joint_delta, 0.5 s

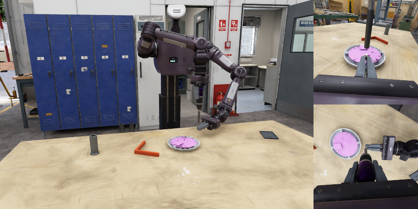R joints 110 5 -113 84 -71 21 139, 491 21 1022, 1 0 -100, -50 86 0, 34. L joints 42 42 -102 79 26 27 -125, 486 30 832, 42 -89 -16, -91 -42 0, 3. Torso joints 787. Base. Camera 1615 -442 1273, -95 18 -24, 19 98 -2

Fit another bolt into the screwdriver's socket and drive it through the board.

R489501497503506488503466 L500500500500500500500497 B500500500
